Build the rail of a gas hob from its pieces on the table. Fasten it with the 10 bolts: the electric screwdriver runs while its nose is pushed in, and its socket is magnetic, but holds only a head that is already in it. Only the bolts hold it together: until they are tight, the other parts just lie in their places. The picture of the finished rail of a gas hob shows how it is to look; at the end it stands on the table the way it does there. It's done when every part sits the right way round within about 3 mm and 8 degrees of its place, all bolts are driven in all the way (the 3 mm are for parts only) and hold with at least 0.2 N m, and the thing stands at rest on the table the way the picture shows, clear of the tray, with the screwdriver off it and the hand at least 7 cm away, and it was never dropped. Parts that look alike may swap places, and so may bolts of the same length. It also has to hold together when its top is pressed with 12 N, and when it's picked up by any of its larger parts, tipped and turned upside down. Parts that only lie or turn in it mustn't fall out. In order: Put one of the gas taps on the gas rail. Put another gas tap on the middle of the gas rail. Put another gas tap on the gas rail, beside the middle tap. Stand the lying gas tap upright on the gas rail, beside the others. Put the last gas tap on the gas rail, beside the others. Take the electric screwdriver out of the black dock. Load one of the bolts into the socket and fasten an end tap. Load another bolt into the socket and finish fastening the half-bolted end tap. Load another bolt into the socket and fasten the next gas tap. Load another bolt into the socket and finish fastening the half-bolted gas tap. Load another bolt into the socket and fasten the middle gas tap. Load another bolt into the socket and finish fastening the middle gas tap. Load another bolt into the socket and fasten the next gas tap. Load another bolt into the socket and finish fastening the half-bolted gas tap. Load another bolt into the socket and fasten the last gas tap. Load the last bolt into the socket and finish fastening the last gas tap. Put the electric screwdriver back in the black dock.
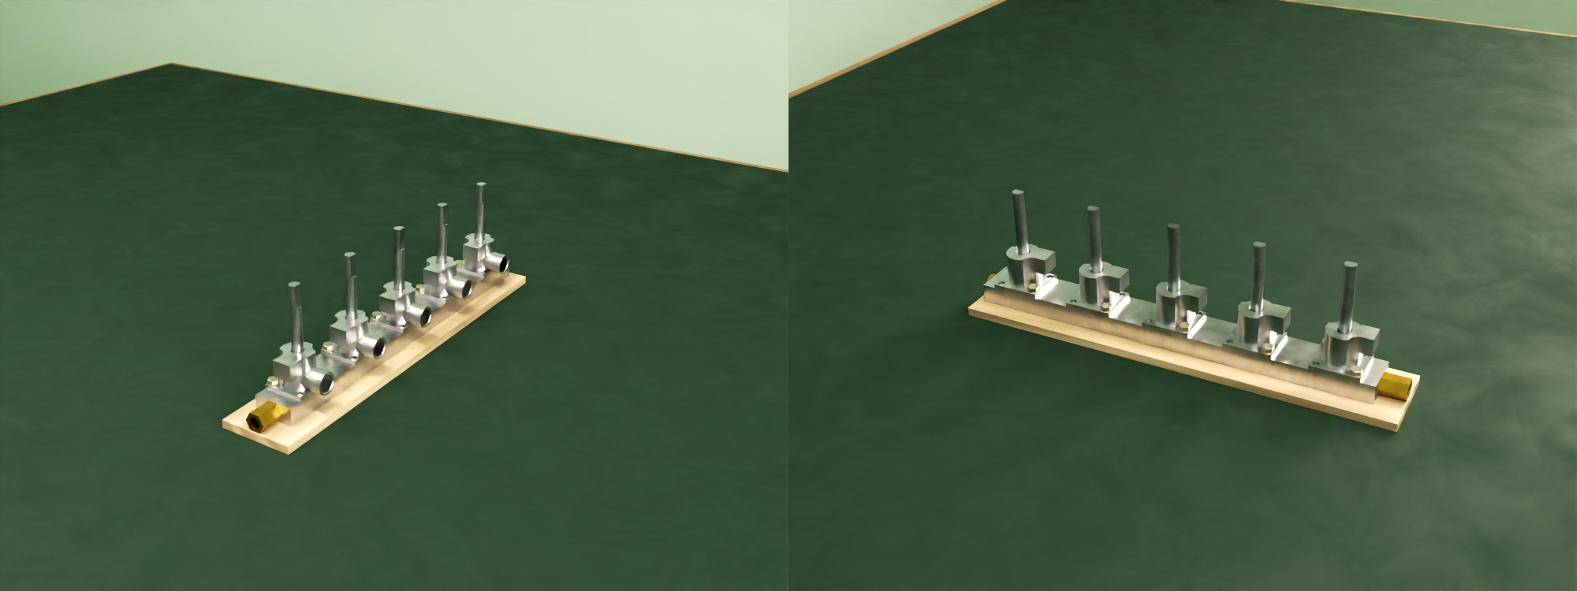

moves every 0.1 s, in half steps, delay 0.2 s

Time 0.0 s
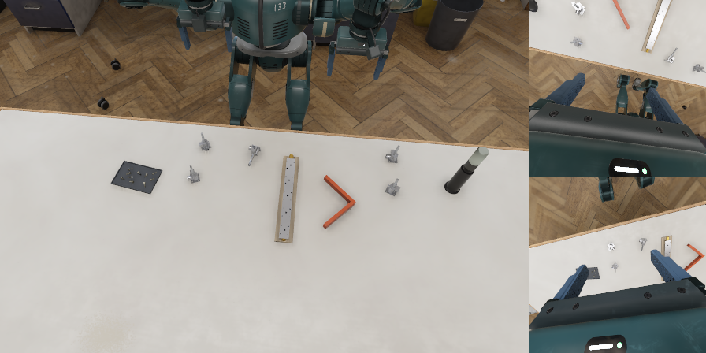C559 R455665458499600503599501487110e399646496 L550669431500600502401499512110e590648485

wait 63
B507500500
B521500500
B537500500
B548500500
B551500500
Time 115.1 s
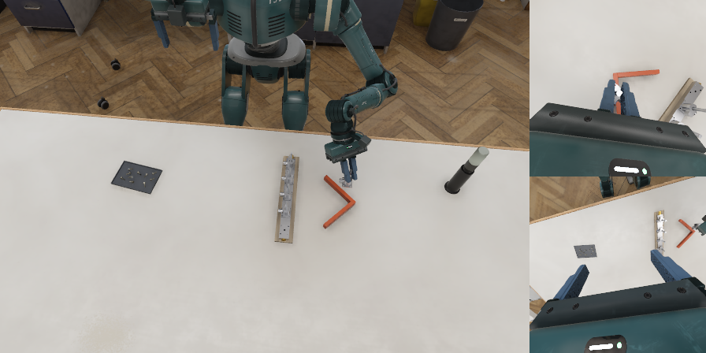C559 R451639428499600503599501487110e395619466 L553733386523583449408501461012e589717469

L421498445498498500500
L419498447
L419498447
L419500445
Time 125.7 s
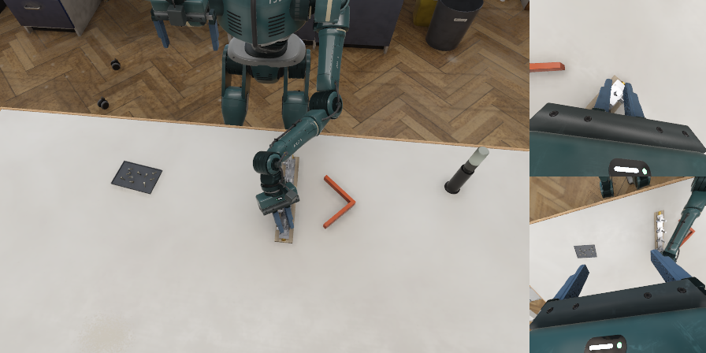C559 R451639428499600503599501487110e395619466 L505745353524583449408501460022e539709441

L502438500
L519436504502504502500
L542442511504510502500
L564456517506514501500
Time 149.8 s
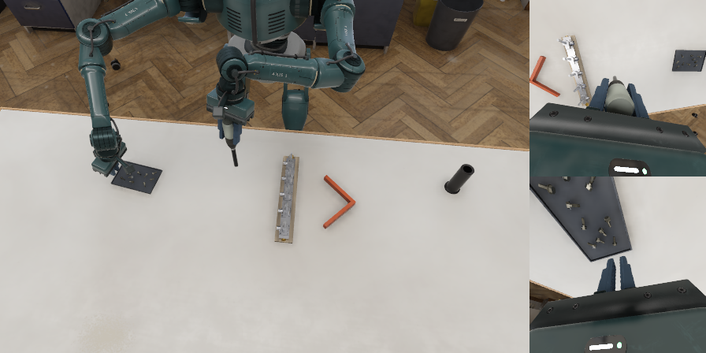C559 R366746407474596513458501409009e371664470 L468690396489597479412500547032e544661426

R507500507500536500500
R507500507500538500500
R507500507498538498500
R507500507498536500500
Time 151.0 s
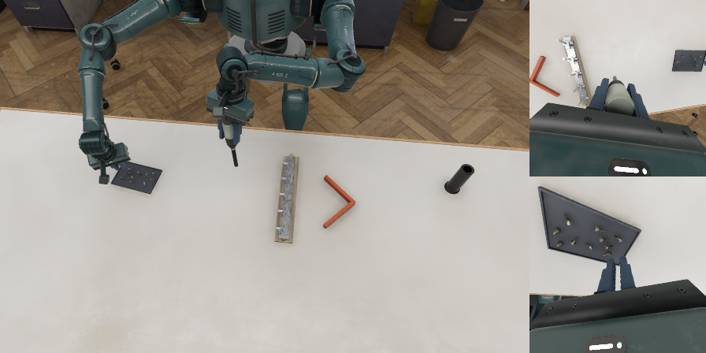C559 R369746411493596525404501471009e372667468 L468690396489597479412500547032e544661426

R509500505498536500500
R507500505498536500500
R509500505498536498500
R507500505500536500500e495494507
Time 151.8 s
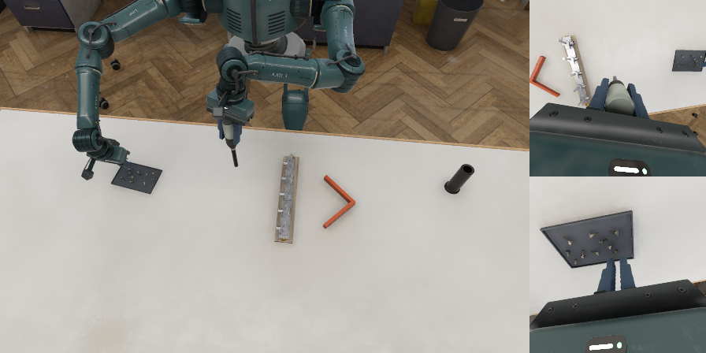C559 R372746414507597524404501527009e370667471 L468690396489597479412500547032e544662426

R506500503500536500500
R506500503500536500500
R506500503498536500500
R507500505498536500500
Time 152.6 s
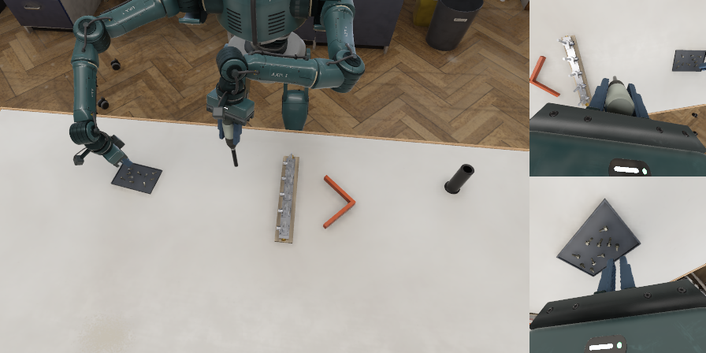C559 R374746416518597515433501574009e365667478 L468690396489597479412500547032e544661426

R502524502500516500500
R500524500
R500512500
hold
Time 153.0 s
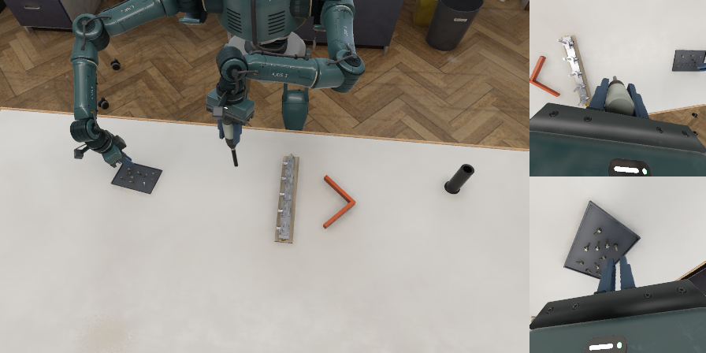C559 R375748417521597511450501586009e364668480 L468690396489597479412500547032e544661426

hold
hold
hold
hold
hold
R500500500
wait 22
R500502500
R500508500502502496500
R500516502503502494500
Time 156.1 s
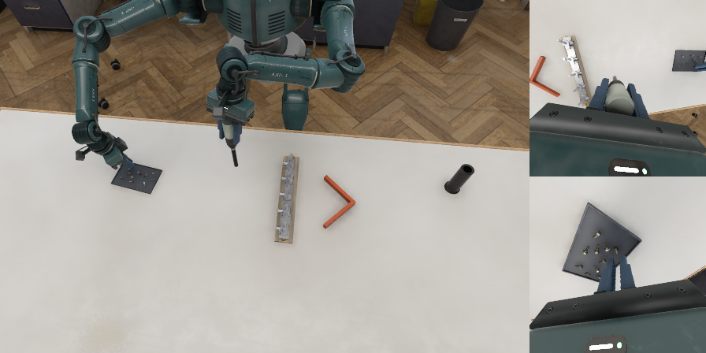C559 R375750417521597511450501586009e365668479 L468690396489597479412500547032e544661426

R500518502505500493500
R500516502503500494500
R502512500502500496500
R500510500
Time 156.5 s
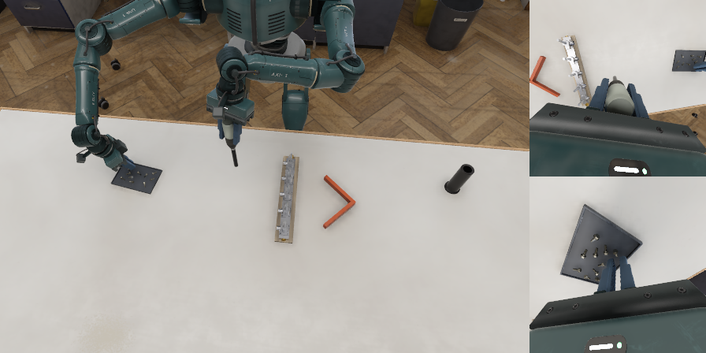C559 R375753417524596513450500587009e366671478 L468690396489597479412500547032e544661426

R500506500
hold
hold
R500500500500500500491
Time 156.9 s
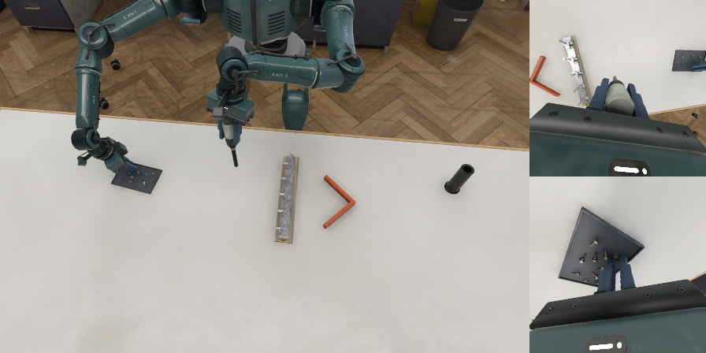C559 R375755417526596514450501587009e367672477 L468690396489597479412500547032e544661426

hold
hold
hold
hold
hold
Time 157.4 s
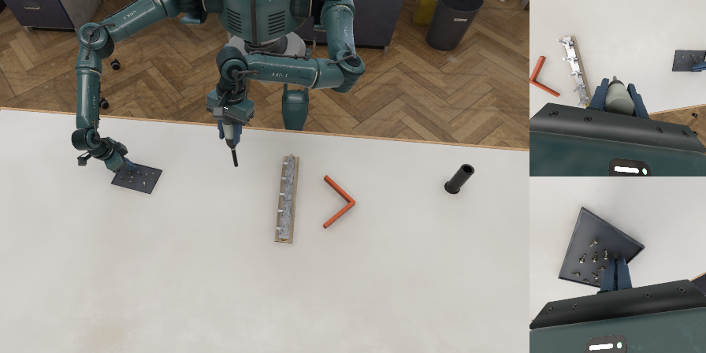C559 R375755417526596514450501587003e367672477 L468690396489597479412500547032e544661426

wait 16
R502494500
R504478500498500502500
R516466498497498506500
R541470493492492515500
R561482487486486522500e498468498
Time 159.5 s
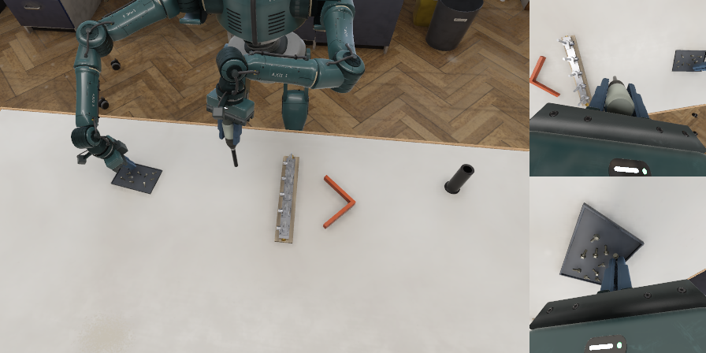C559 R376752417525596513450501587003e366671477 L468690396489597479412500547032e544661426

R573488484483484526500
R573490484483486526500
R573490486481486524500
R575492485479486525500
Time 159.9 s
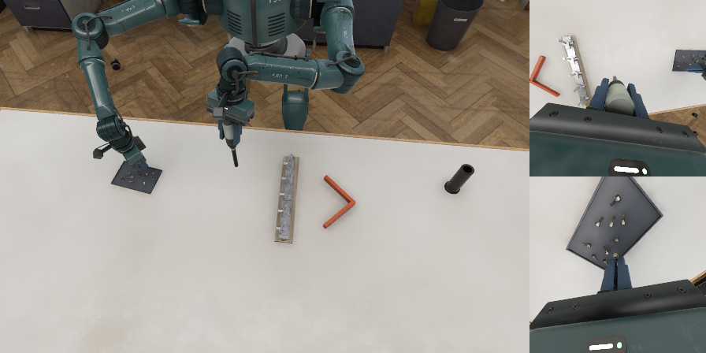C559 R391747414505600503441500581003e366664476 L468690396489597479412500547032e543662426

R575490483479486525500
R576488481478484523500
R574488481480486522500
R576488481478486523500
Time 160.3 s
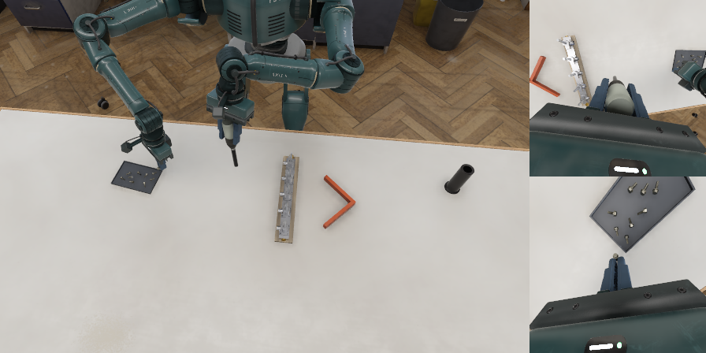C559 R406745411489599489433501574003e370661471 L468690396489597479412500547032e543662426

R575488483476486521500
R575488483476484521500
R577486483476484521500
R579486483474486519500
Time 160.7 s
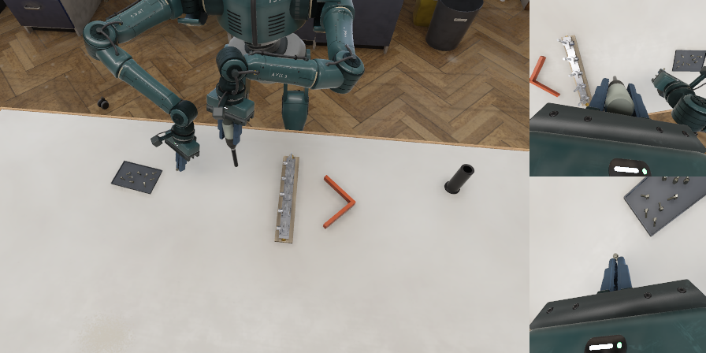C559 R425742407473591468424501565003e382660458 L468690396489597479412500547032e543662426

R579488483474486519500
R579488483474486519500e582506456
R578486481474486517500 Le504494500
R578484481474484517500
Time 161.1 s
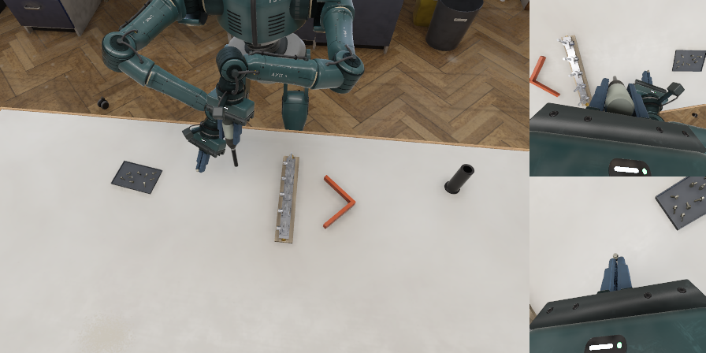C559 R440740404466580450418501557003e394661450 L468690396489597479412500547032e543662426

R579484483472484517500
R579488485472486515500
R577484483473486513500
R565480486477488511500
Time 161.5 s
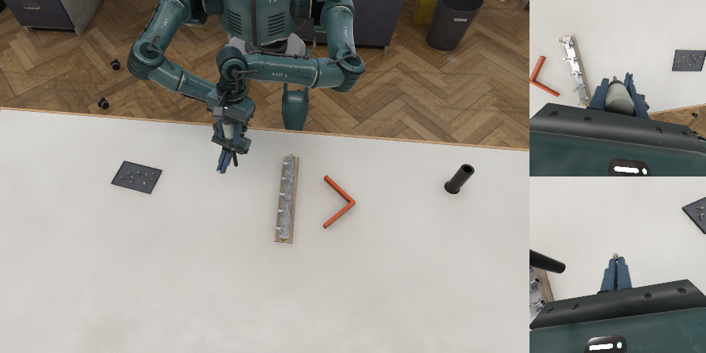C559 R457737400464563431412500547003e413663443 L468690396489597479412500547032e544661426

R539472491485492508500
R516472496
R504482500
hold
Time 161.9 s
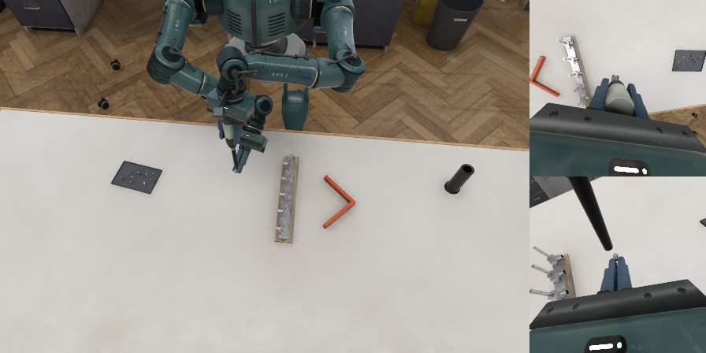C559 R469731398465549420409500540003e426663441 L468690396489597479412500547032e544661426

hold
hold
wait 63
L498502500
L496506498
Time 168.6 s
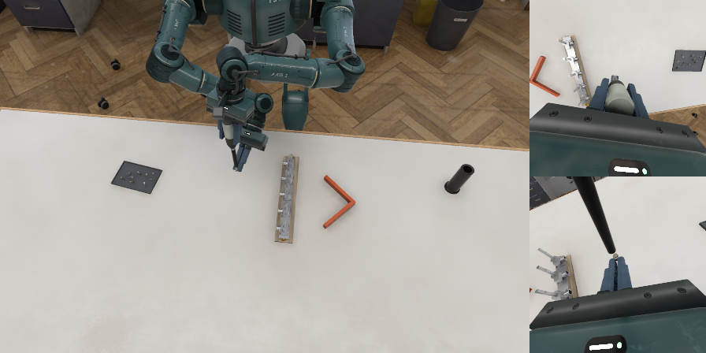C559 R469731398465550421409500540003e426663441 L468690396489597479412500547032e544661426

L498510498
L500512500
L500510502
R500498500 L500508502
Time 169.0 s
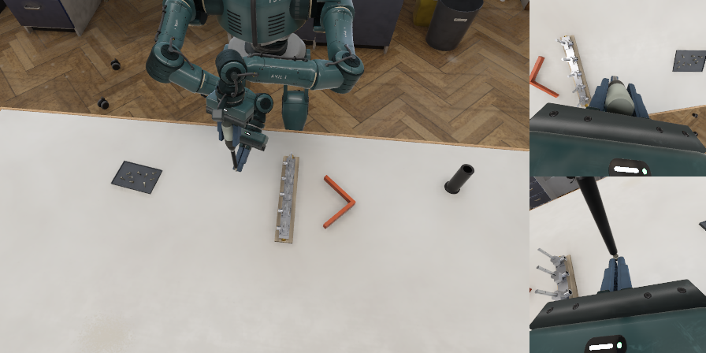C559 R469731398465550421409500540003e426663441 L467692396489597479412500547032e543662426

L500506500
L500504500500504500500
L500502500500518500500
L498502502500532500500
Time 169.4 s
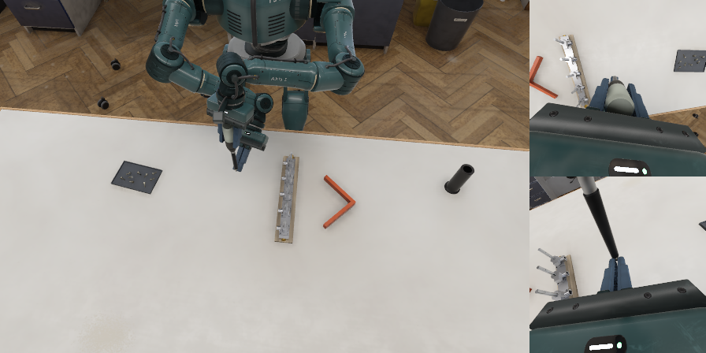C559 R469731398465550421408500540003e426663441 L467694396489597479412500548032e544663426

L498502502500536500500
R502498500498500500500 L498502502500536500500
L498500502500536500500
L498498502500538500500
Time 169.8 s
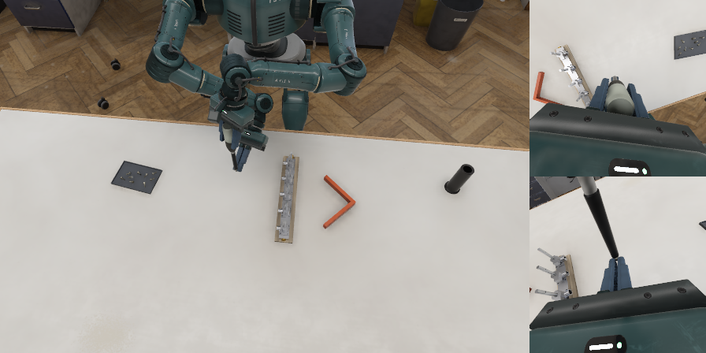C559 R469731398465550421409500540003e426663441 L467694396484597482425500566032e545664426

L498498502502538500500
L498498502502536500500
L498498504500536500500
L498498504500536500500
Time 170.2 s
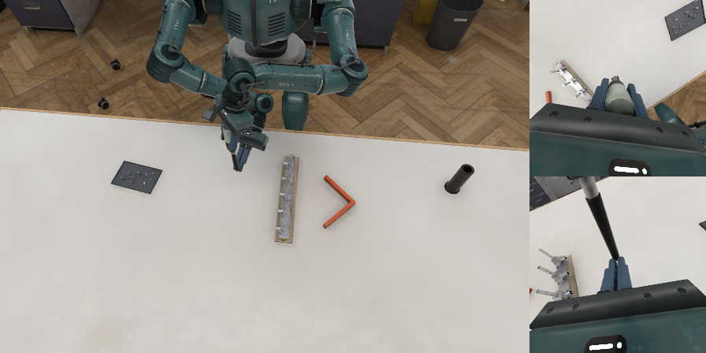C559 R469730398465549420409501540003e426663441 L467694397480597487446500584032e546665426

L498498504500536500500
L498498504500536500500
L498498502500536500500
L500498502502536500500e498494500
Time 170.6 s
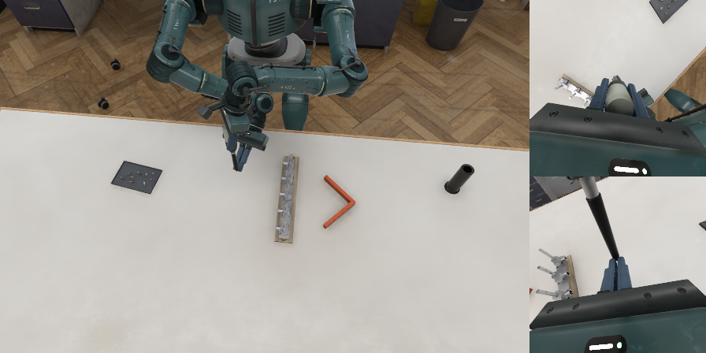C559 R469730398465549420409501540003e426663441 L467694397477597493472500596032e547666426

L500498502500536500500
L500498504500530500500
L500496502500518500500
hold
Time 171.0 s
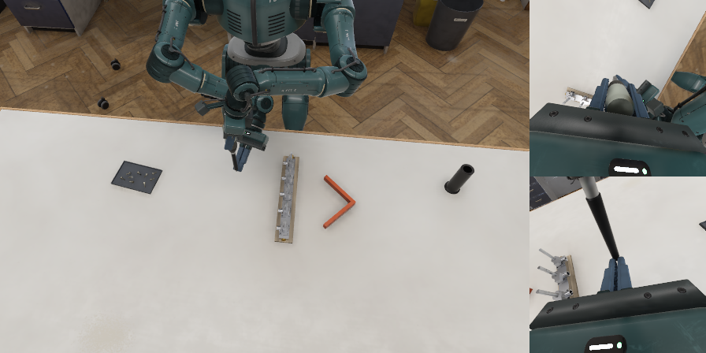C559 R469730398465549420409501540003e427663441 L468694398476597500501500600032e546665426

hold
hold
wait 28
R498502500500500500515
R498502500500500500507
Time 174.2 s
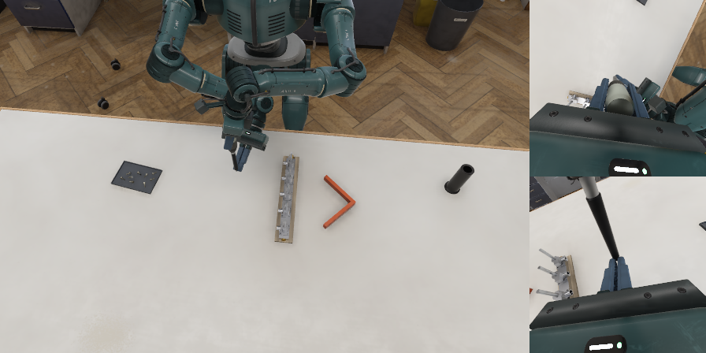C559 R469730398465549420409501540003e427663441 L468694398476597501504500600032e545665426

hold
L500498500
R502500504 L502496502
R508504521502500500500 L511486507500498500500
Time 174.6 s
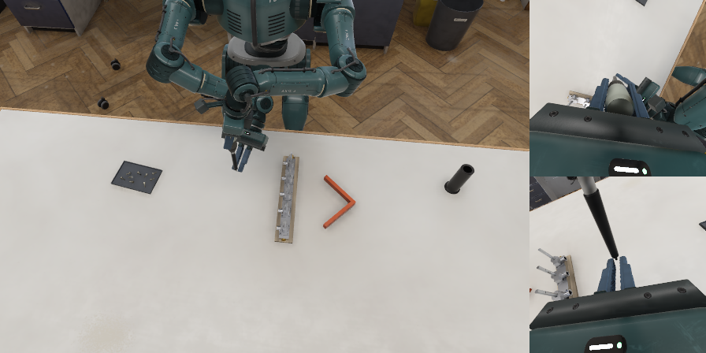C559 R469731398465549420409501540009e426663441 L468694398476597501504500600032e545665426

R513508545506502497500 L523478511500496500500
R512508571515504492500 L549482521500492500500
R504508586523508489500 L572494530500490500500
R490510586529510487500 L583500535500488500500
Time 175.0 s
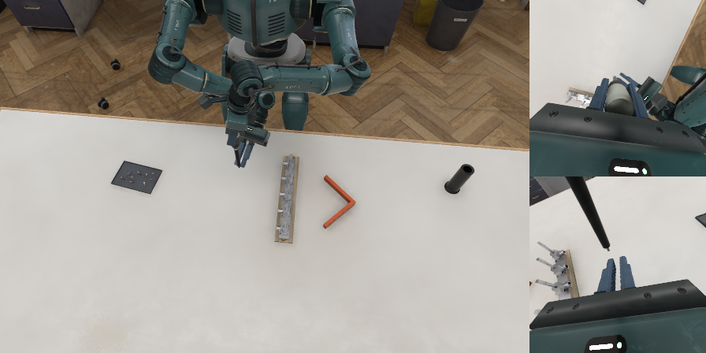C559 R471732405465552422409501541009e427664441 L471691400476597500501500600032e548665426

R472512574530510484500 L585498537502488500500
R445514551530510484500e423494513 L583498539502488500500e585506524
R425516533530510482500 L583498539500488500500
R412518520530510482500 L585498537500486500500
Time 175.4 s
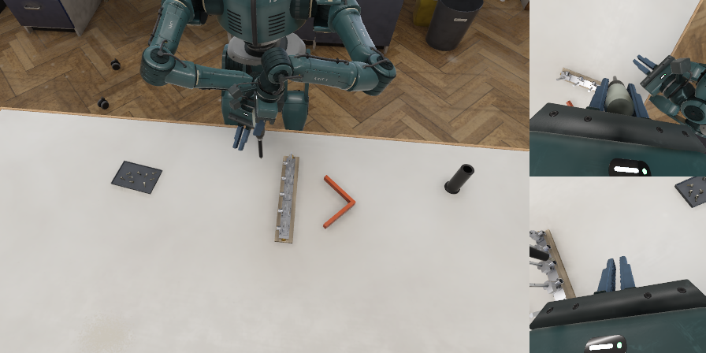C559 R467734422467571438412501547009e420666441 L489691408476597498492500600032e565668429

R409518514528510483500 L585502535502486500500
R407516511528510483500 L576514533502488500500
R407516513528510483500 L564532529502490500500
R407516513528510483500e404488575 L538546516502492498500
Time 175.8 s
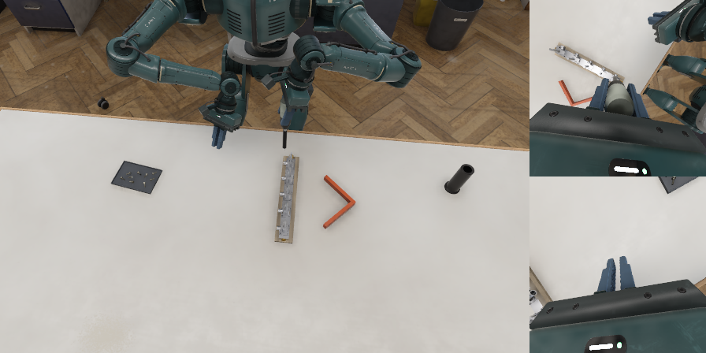C559 R448738426474587458416501554009e396665449 L507691416476597495482501598032e584669437

R407514513526510481500 L515554506
R405516511526510481500 L502556504
R409516511526508481500 L500554502500500500500
R409512511526508481500 L500544500
